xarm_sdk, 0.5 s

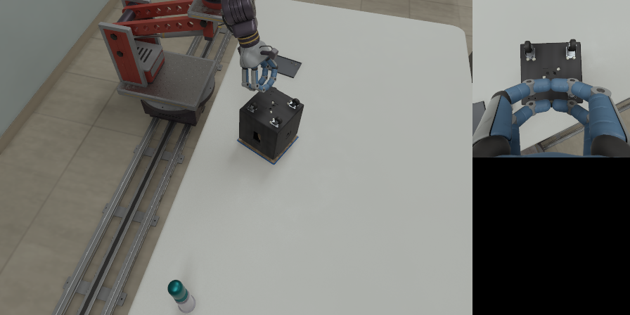R 654 -641 233, 37 -17 -91, -41 -91 0, 0, tips 19 -7 129, 18 6 129, -18 9 130, -18 -9 130. Base. Camera 774 -1386 1001, -15 52 -84, 96 27 0
arm.set_servo_cartesian([653.5, -640.6, 233.2, 179.7, -24.3, -23.9])
arm.set_gripper_position(0)
arm.move_thumb(18.6, -6.7, 129.4)
arm.move_index(18.4, 6.5, 129.2)
arm.move_middle(-18.4, 8.8, 130.4)
arm.move_ring(-18.4, -8.9, 130.4)
base.move(0.0, 0.0, 0.0)

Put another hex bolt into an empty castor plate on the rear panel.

arm.set_servo_cartesian([645.6, -656.6, 235.5, 179.4, -41.6, -23.1])
arm.move_thumb(18.6, -5.4, 128.7)
arm.move_index(18.4, 4.1, 127.7)
arm.move_middle(-18.4, 3.9, 127.5)
arm.move_ring(-18.4, -3.9, 127.5)
